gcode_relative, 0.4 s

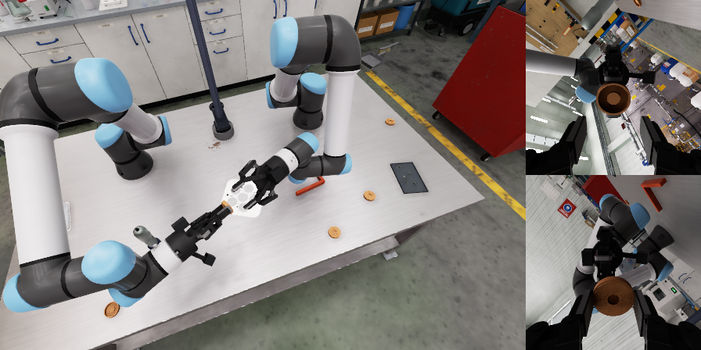R 546 -102 238, -42 91 -1, -63 -30 -71, 42. L 521 -26 247, 42 -91 0, 64 30 -71, 55. Camera 871 -69 829, -56 16 -81, 33 94 -4

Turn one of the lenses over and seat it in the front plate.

T1 G91 G1 X0.0 Y-0.1 Z0.0 A0.0 B0.0 C0.0 S30.2
T2 G91 G1 X8.5 Y-24.0 Z-2.8
